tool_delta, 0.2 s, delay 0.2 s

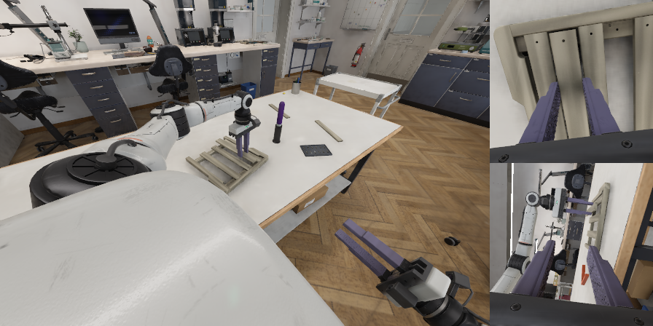R 265 420 201, -57 -1 82, 0 100 1, 46. L -9 499 634, 0 100 0, -66 0 -75, 33. Base. Head 55 42. Camera 1319, 0 67 74, 100 0 0

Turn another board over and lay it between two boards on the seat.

R500500500 L502500516500500500494
